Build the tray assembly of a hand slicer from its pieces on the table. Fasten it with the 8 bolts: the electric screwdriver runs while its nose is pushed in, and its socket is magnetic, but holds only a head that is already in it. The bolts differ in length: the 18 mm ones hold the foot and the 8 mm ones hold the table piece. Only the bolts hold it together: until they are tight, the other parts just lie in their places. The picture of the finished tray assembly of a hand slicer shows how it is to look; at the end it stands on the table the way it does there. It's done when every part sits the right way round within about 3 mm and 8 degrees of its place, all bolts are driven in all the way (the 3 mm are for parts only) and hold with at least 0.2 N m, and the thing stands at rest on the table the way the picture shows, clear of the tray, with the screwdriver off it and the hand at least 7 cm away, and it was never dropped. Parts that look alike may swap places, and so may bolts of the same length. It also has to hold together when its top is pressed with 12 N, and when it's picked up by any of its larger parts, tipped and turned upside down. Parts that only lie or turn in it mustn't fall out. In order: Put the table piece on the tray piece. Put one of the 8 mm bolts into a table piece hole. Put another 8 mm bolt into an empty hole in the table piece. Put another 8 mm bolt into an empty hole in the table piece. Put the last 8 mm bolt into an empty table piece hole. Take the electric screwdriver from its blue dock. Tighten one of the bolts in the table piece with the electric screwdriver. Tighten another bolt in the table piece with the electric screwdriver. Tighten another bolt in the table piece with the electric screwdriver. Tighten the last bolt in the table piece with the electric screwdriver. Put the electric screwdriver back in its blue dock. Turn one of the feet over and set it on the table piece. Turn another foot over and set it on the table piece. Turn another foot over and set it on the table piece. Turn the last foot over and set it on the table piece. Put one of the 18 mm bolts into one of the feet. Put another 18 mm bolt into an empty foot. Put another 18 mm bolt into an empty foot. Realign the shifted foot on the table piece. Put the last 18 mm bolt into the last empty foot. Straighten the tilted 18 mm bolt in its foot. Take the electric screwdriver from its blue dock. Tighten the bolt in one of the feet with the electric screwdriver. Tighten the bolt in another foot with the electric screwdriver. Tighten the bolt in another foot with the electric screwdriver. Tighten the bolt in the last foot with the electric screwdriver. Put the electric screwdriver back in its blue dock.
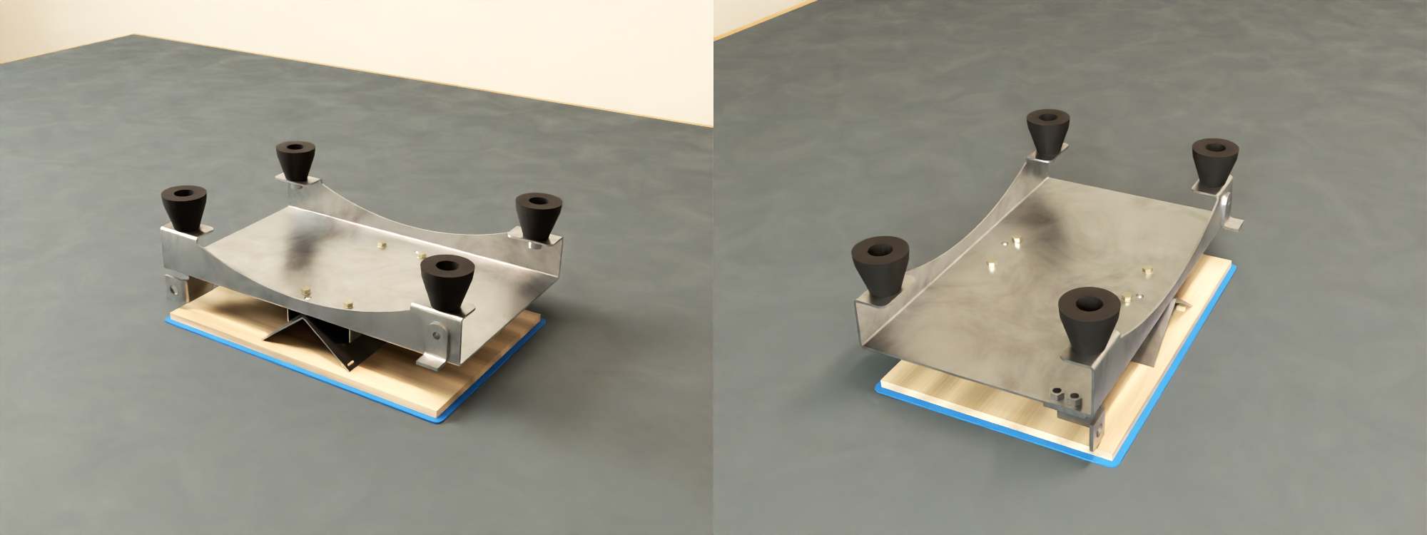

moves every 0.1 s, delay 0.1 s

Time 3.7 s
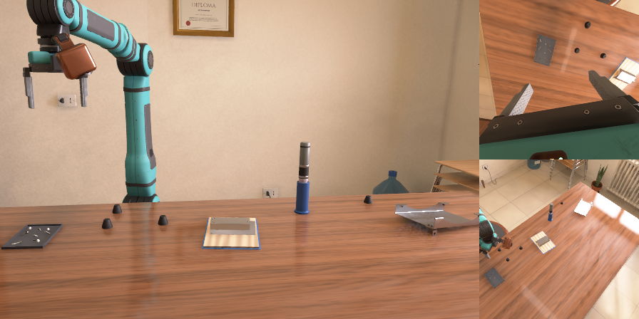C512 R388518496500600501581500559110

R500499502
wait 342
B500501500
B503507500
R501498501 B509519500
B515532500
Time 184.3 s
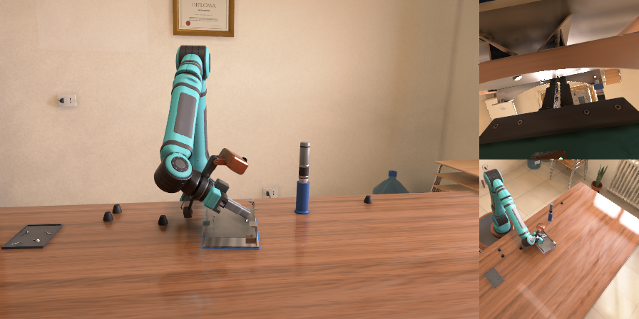C512 R507591509585551512487499599006

hold
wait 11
R500499501500500500515
R500499501500500500505
hold
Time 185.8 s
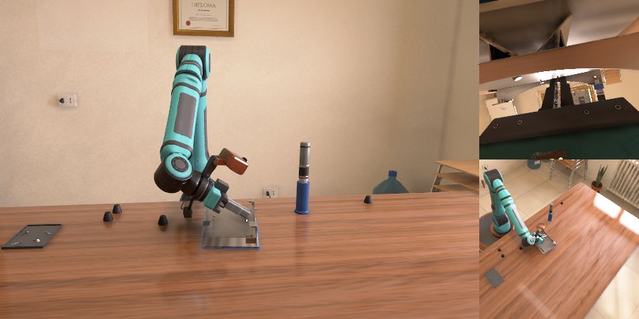C512 R507591509585551512487499599007

hold
hold
hold
hold
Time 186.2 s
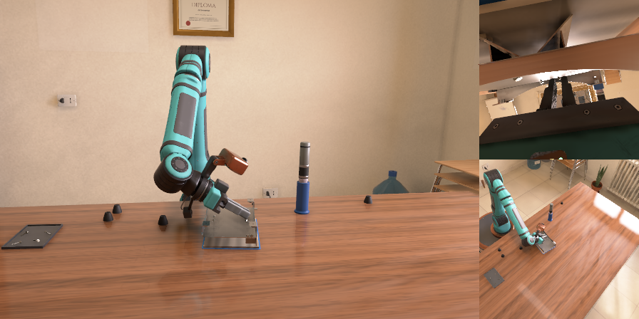C512 R507591509585551512487499599011

hold
hold
hold
hold
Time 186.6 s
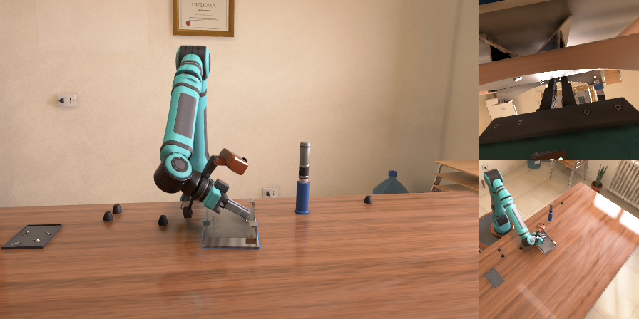C512 R507591509585551512487499599011

hold
hold
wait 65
R500496502
R500491502
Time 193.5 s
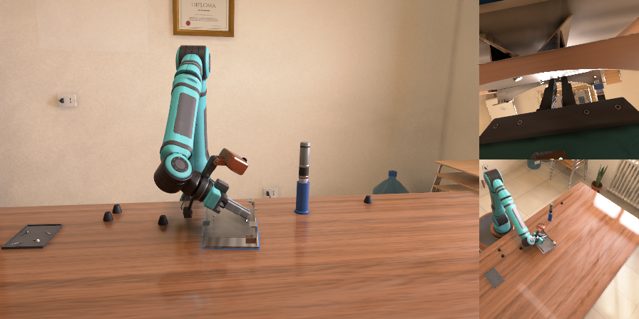C512 R507591509585551512487499599011

R501480502500501501500
R503468502500502503500
R509460507500507507500
R518458516499513512500
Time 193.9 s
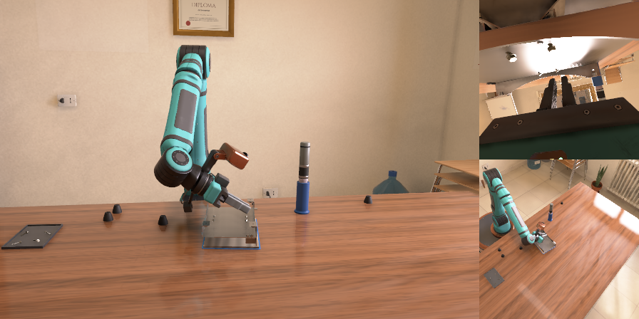C512 R507587509585552511488499599011

R527460524500520517500
R533462528501524521500
R535464528503525522537
R535465527504525521500
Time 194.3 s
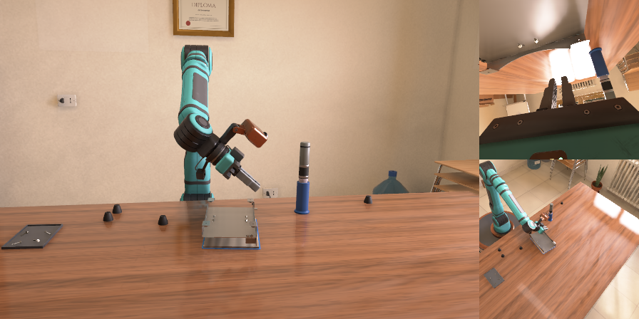C512 R515572516574567495508498600011

R533464526504524520500
R530463527506524519500
R529461528507524518500
R529459530510525518500
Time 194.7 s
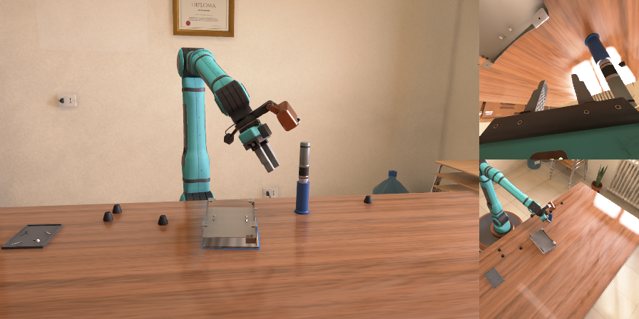C512 R527560525550585481538499593048

R531456531512526518500
R532455532514527518500
R533456534515527517500
R534462535517526515500
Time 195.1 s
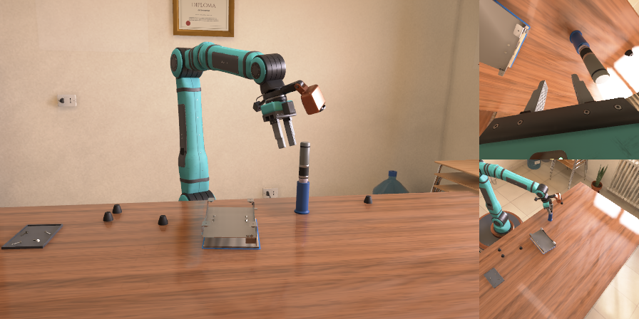C512 R536547534526594480561499579048

R532473534517524513500
R525497526514518509500
R516518518510512506500
R508526509506506503500
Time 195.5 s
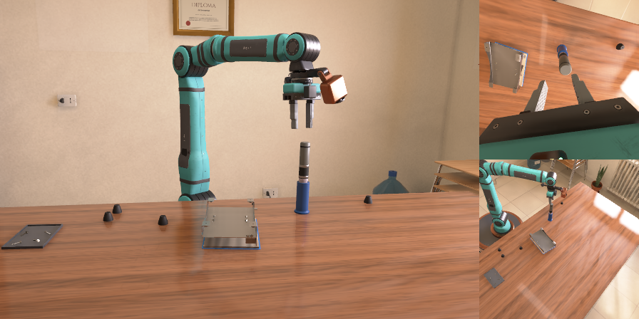C512 R548535547502600495584501554048

R503520504
R500510501
R499504501
hold
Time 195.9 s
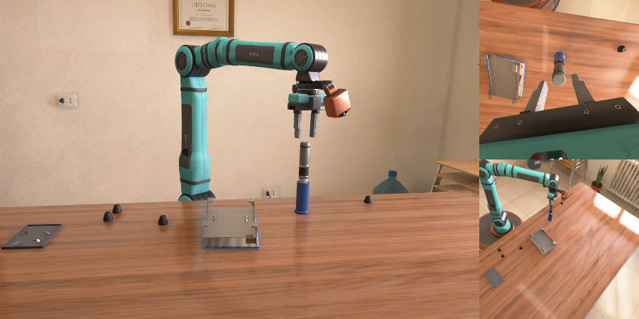C512 R551543549499600499587501549048

hold
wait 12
R499502500
R499506500
R499516499
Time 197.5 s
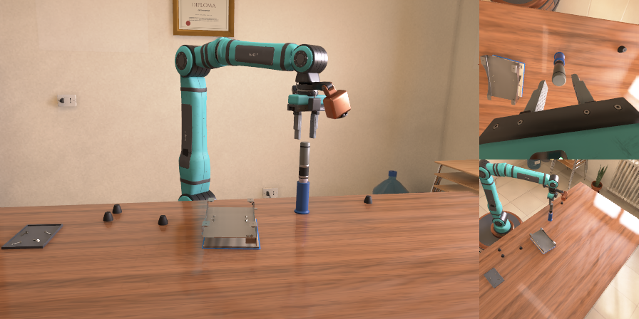C512 R550543549499600500587501550048

R499525499
R499533499
R499536500
R500533501
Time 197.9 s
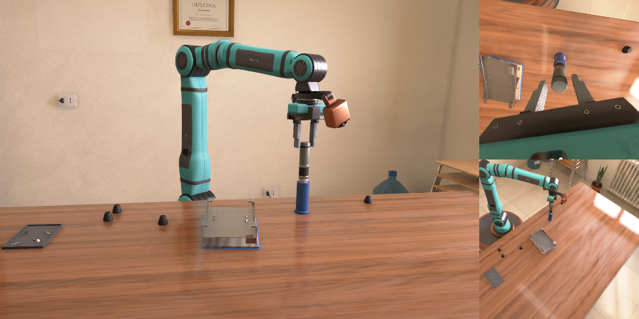C512 R550551548499600500587501550048

R500526501
R500519501
R499513501
R499509501
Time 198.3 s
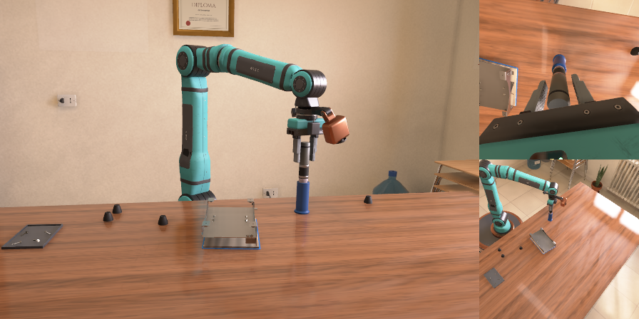C512 R551562548499600500587501550048

R499505501
R499503500
hold
hold
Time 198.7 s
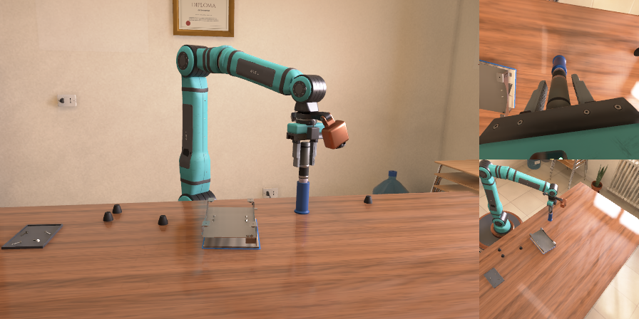C512 R551565548499600500587501550048

R500499501500500500460
R500499501500500500460
R500499501500500500460
hold
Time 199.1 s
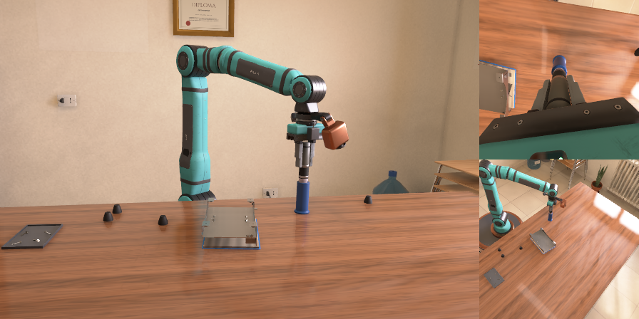C512 R551565548499600500587501550030

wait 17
R499497501
R499492501
R499483501
R499470502
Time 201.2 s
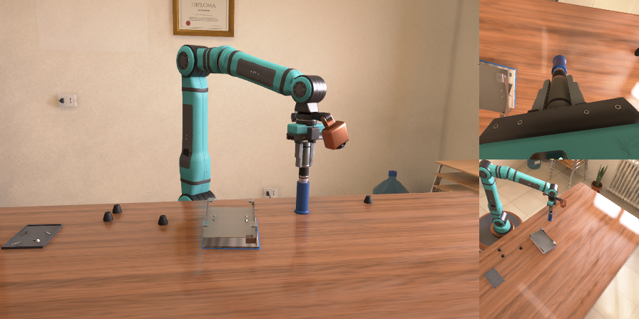C512 R551565548499600500587501550030

R500457502
R500446501
R498440498
R492439492
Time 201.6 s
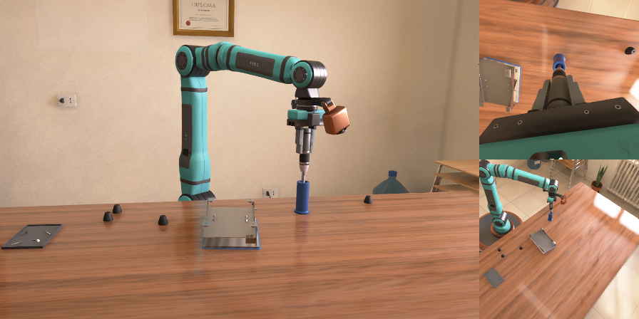C512 R551552549499600500587501550030

R483450483
R472471470
R463492459
R456505453
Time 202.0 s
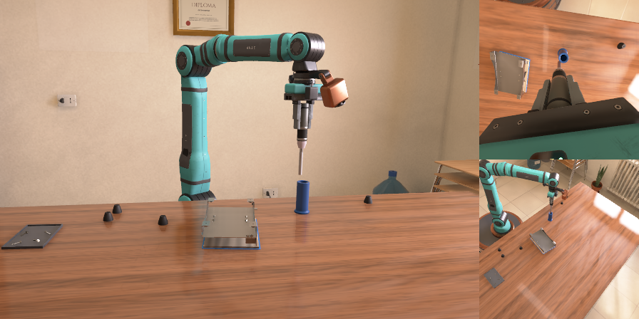C512 R546534544500600500587500550030

R454508451
R453507453
R454506454
R454507455
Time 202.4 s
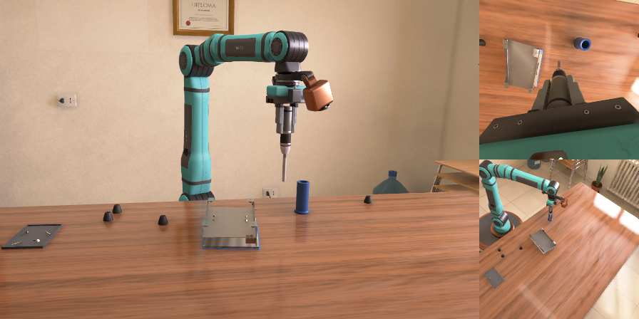C512 R531537526500600501587500550030

R455509454
R455510453
R459513457
R466517465
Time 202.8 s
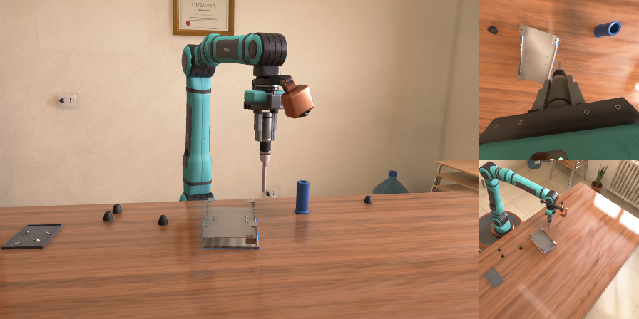C512 R518539512500600500587500549030

R477521477
R488521488
R495518496
R499513500499500500500
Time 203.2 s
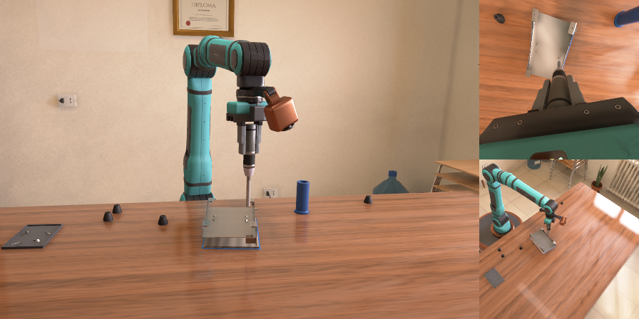C512 R506547500500600501587500549030

R500509501
R500505501
R500503501
hold
